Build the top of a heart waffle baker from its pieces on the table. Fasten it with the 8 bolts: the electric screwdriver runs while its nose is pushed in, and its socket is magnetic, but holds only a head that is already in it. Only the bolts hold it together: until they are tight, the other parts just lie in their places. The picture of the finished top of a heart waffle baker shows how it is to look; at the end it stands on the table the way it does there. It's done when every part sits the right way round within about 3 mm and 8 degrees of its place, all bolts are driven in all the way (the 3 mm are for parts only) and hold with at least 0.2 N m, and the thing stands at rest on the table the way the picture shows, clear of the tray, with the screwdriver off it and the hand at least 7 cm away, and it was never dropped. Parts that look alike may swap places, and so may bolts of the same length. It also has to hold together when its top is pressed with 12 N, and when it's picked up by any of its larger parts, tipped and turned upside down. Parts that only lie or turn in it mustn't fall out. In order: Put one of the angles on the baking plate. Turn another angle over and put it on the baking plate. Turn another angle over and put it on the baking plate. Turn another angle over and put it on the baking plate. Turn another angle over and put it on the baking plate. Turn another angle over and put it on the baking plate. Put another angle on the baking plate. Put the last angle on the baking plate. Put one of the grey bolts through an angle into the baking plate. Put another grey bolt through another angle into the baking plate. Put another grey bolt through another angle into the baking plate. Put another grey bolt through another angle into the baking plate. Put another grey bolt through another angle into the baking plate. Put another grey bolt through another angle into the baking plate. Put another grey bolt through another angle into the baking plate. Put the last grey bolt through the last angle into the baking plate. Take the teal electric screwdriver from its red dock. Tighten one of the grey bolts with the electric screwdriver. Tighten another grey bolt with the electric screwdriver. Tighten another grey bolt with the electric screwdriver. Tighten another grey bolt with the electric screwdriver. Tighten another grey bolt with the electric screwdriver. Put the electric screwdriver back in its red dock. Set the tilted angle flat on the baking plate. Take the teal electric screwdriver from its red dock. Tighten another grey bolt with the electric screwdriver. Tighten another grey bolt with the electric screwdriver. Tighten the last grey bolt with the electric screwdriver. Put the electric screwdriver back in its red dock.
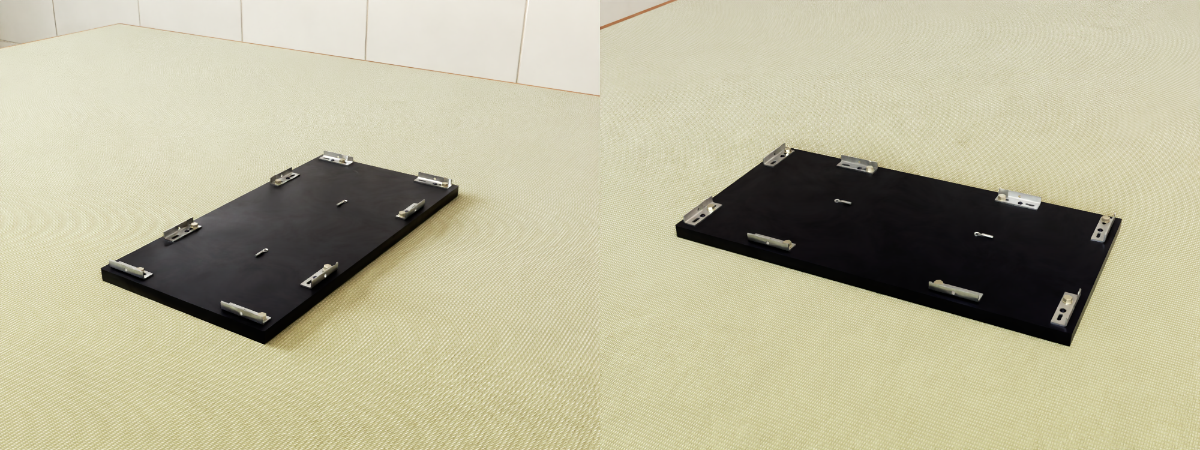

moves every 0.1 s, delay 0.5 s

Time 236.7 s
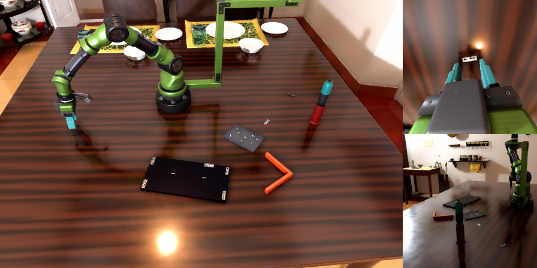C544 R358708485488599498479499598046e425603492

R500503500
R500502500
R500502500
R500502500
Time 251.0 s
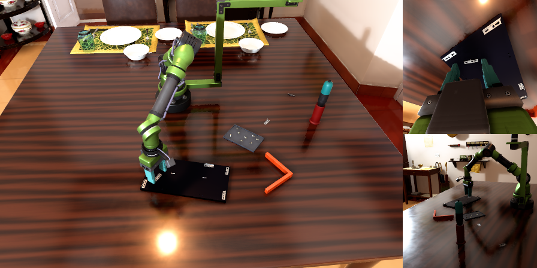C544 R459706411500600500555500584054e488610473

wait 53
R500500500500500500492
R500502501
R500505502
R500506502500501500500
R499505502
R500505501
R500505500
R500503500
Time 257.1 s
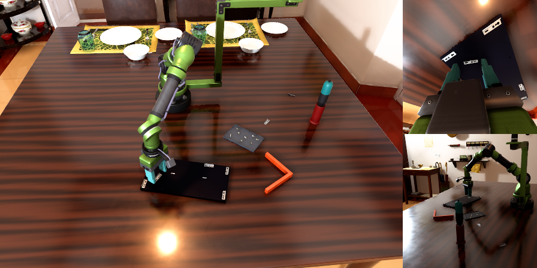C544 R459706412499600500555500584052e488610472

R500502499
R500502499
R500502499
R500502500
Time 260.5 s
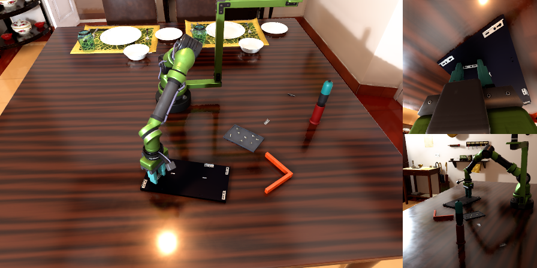C544 R459710412500600500555500583035e488612471

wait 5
R500498500
R500494500
R500488500500498500500
R500483499500494500500
R501484497500487500500
R502490495500479500500
R503495494500472500500
R503498493500467500500
R503500492500464500500
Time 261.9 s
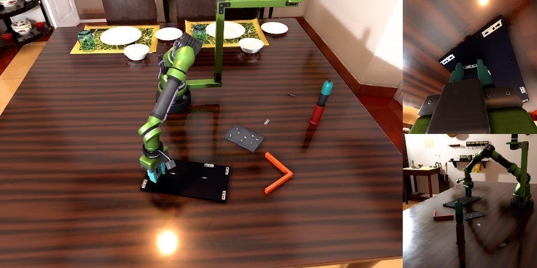C544 R459709412499600500555500583035e488611472

R503500492500464500500
R504500492500464500500
R504500492500464500500
R504500492500464500500
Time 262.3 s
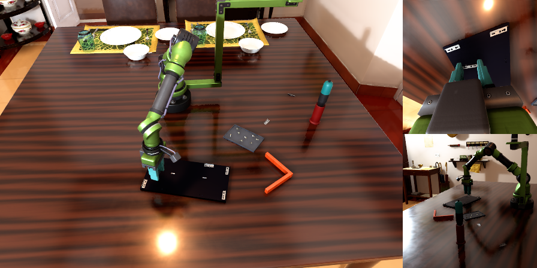C544 R459703410499600500526500596035e485608474

R504500492500464500500
R504500491500464500500
R503500492500464500500
R503501493500466500500
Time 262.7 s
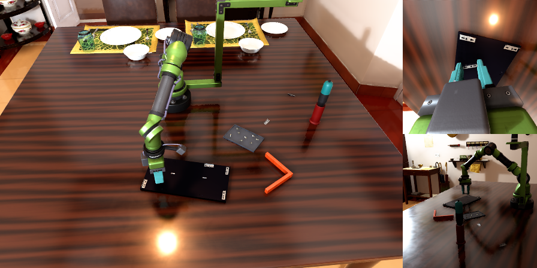C544 R461703407499600500478500598035e480608472

R503502493500469500500
R502507495500476500500
R502512497500484500500
R501512499500492500500
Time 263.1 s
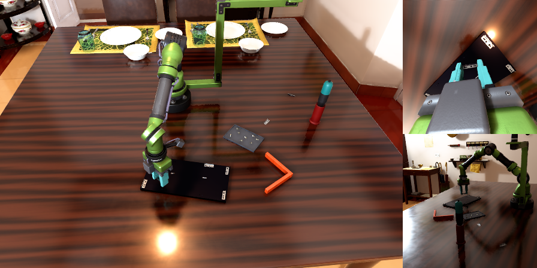C544 R463703403499600500425499566035e476609470

R499509500500497500500
hold
hold
R501500500
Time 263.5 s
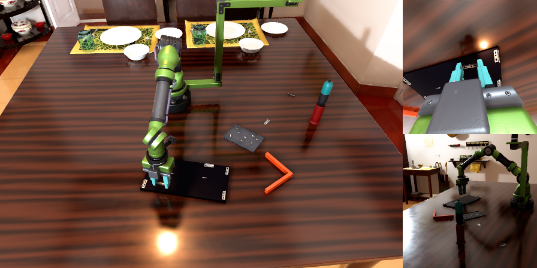C544 R464704400499600500403499525035e473611468

hold
hold
hold
hold
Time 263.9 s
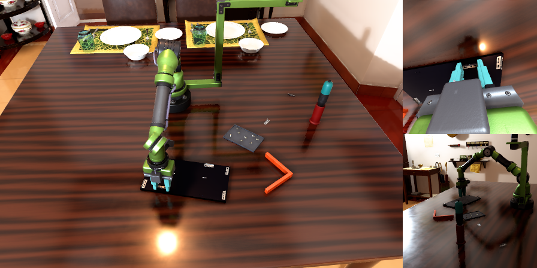C544 R464708400499600500401499517035e472612467

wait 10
R500502499
R500504498
R501504498
R501501499
R500500500
R500501500
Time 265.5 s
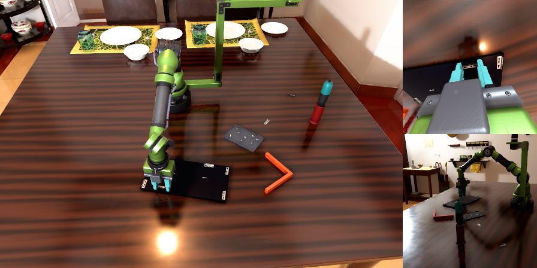C544 R464708400499600500402499517035e472612467

hold
R500501500
R500501500
R500502500
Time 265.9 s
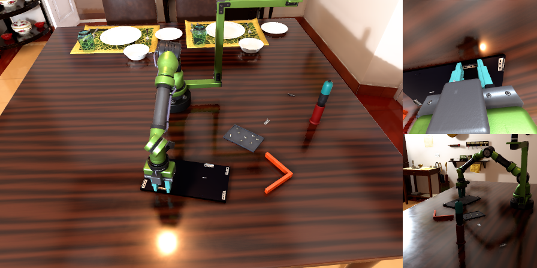C544 R464709399499600500402499517035e473613466

hold
R500501500
hold
R500502500
hold
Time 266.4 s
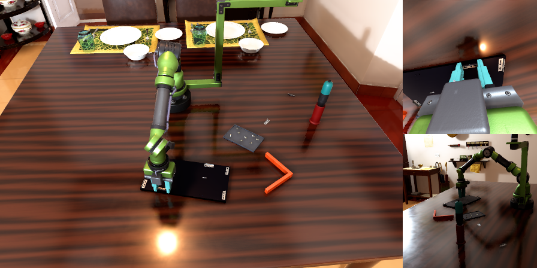C544 R464710399499600500402499517035e473614466

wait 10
R500501500500500500514e495500500
R500501500500500500510
hold
hold
hold
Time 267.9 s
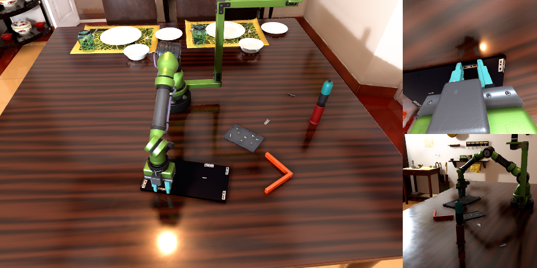C544 R464710399499600500402499517035e472614466

hold
R501501500
hold
hold
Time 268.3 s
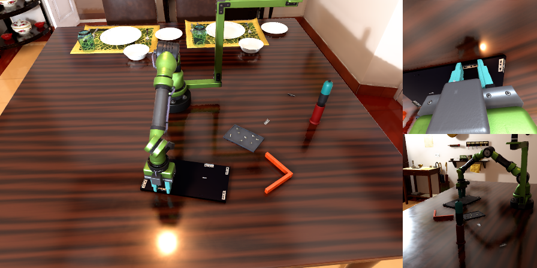C544 R464710399499600500402499517043e471614466

hold
hold
hold
hold
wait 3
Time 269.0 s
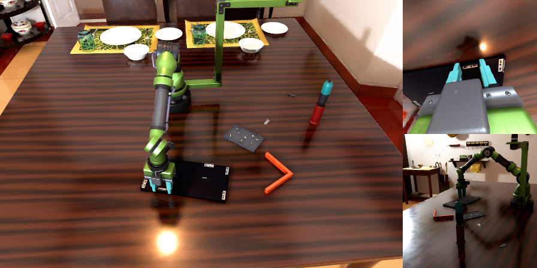C544 R464710399499600500402499517045e471614466

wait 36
R501500500
R501497500
R501491500500499500521
R503483502500496500500
R509481507500491500500
R516487514500483500500
R522493520500474500500
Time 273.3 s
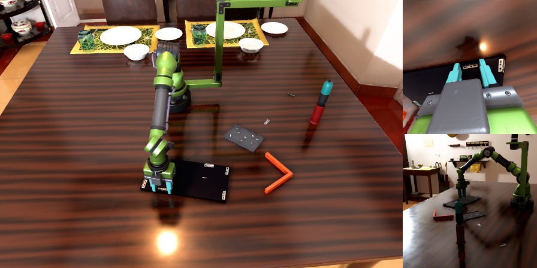C544 R464710399499600500402499517045e471614466

R527497524500468500500
R531499526500466500500
R531500527500465500500
R531500527501464500500
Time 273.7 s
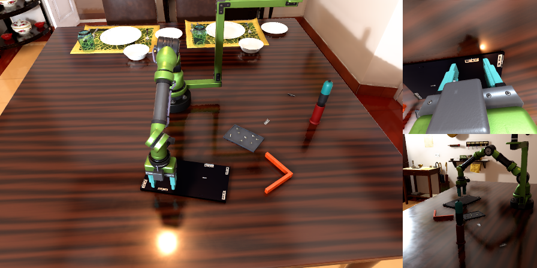C544 R466704401499600500401499510066e472610469

R533500527501464500500
R533500528500464500500
R532501529500465500500
R532501528500465500500
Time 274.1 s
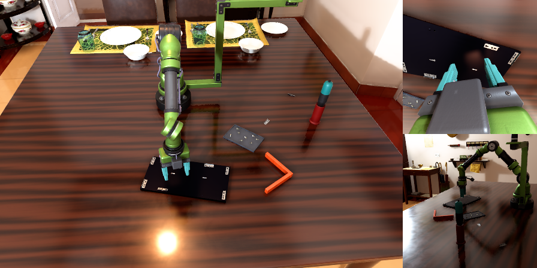C544 R476702409499600500404499471066e473602476

R532500527500464500500
R531500527501464500500
R532500526501465500500
R532500526500465500500
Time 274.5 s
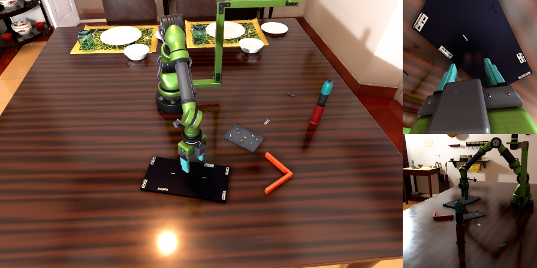C544 R491702421499600500434499425066e475597482

R532500526500465500500
R532500526500465500500
R532500527501465500500
R533499528501464500500
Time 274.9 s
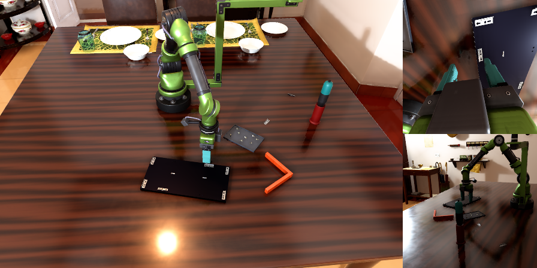C544 R507703435499600499491499400066e477595487

R532499529500464499500
R532500529500465499500
R532500527500465500500
R531500526500465500500
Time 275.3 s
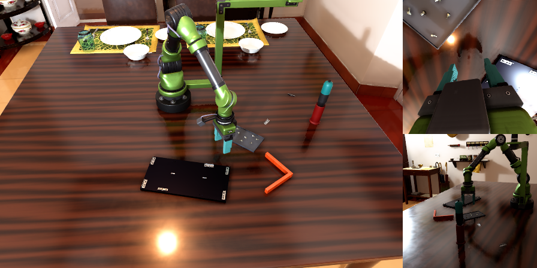C544 R521703447499600499545499410066e480594489

R531500526500464500500
R531500526500464500500
R532500526500465500500
R532500527500465500500
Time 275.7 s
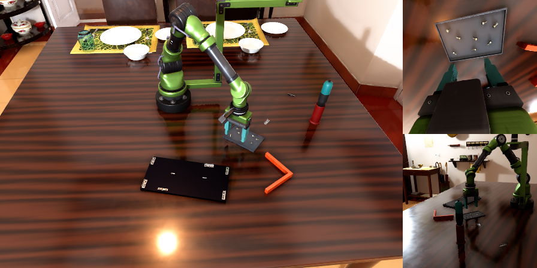C544 R536702460500600499585500448066e484594490

R532500528501464500500
R532500527501465499500
R530501526500467499500
R525503522500472500500
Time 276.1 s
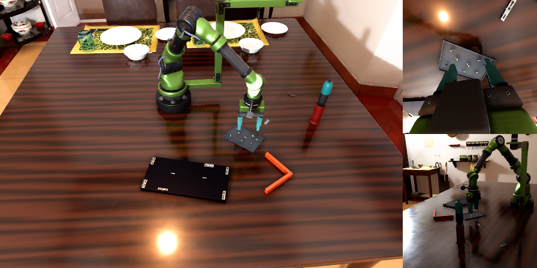C544 R548702470500600499600500494066e491597489

R518508515500480500500
R511511508500489499500
R505509504500495499500
R501506501
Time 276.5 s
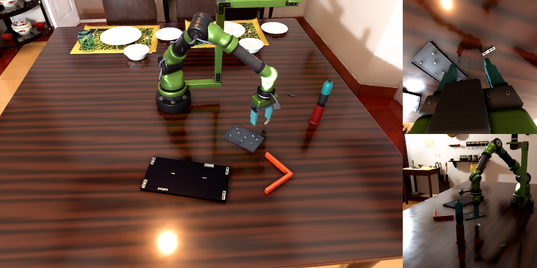C544 R564702484500600500585500553066e499602488

hold
R500501500
hold
hold
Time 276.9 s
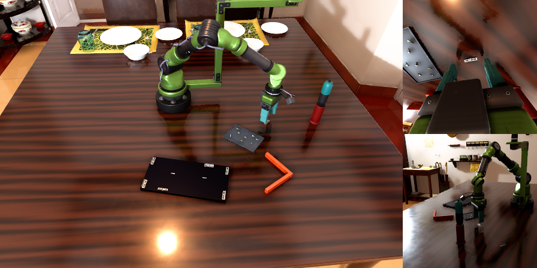C544 R572705491500600500564500577066e506607487

hold
hold
hold
hold
hold
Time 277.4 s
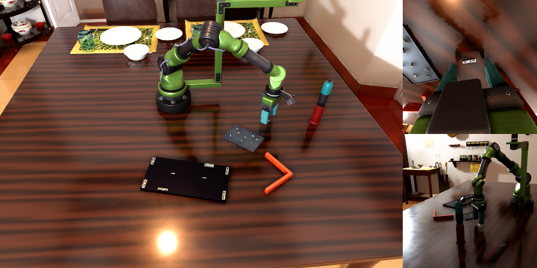C544 R573707491501600500562500578066e507608487

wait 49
R500500500500500500480
R500501500
R499503501
R499505501
R500505500
R500504499500501500500
R499504499
R499504499
R500505499
R501505500
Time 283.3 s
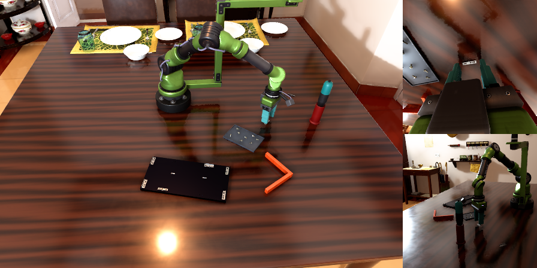C544 R573709492501600500562500578046e507609487

R500504501
R500503500
R500503499
R500502500
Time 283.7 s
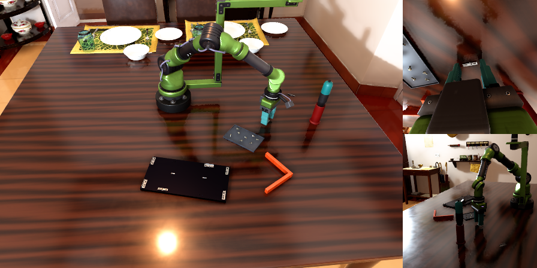C544 R573711491501600500563500578046e508609487

R500502500
hold
R500501500
R500502500
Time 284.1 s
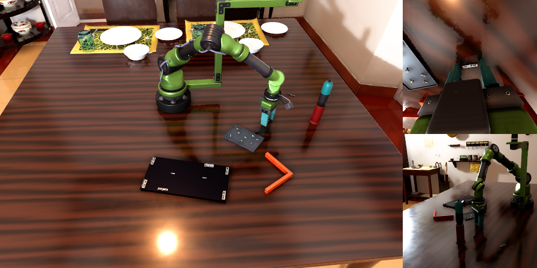C544 R573712491501600500563500578046e508610486

R500503500
R500500500
hold
hold
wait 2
